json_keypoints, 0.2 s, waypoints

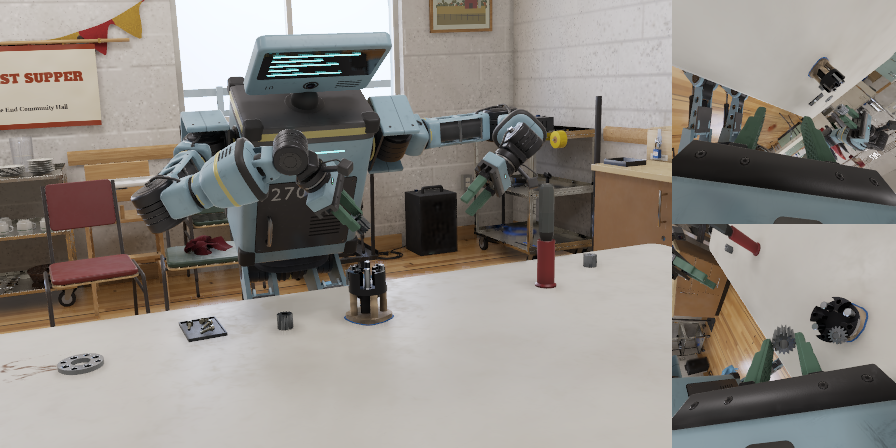R 494 -7 963, -16 66 -73, 74 -41 -54, 31. L 385 320 945, 7 -75 -65, 57 -51 65, 50. Base. Camera 1865 -479 1247, -94 29 -20, 31 95 -5
{"right": {"points": [514.0, -86.4, 1051.1, 475.3, 3.6, 977.1, 513.2, -17.6, 949.4]}, "left": {"points": [376.6, 410.4, 1023.6, 405.2, 302.2, 967.8, 365.5, 338.0, 922.3]}, "base": [0.0, 0.0, 0.000]}

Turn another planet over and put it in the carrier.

{"right": {"points": [517.1, -69.8, 1057.0, 481.6, 5.2, 967.8, 514.2, -12.7, 949.4]}, "left": {"points": [373.2, 450.9, 1023.4, 404.7, 351.4, 953.3, 360.0, 395.1, 911.4]}, "base": [0.0, 0.1, 0.000]}
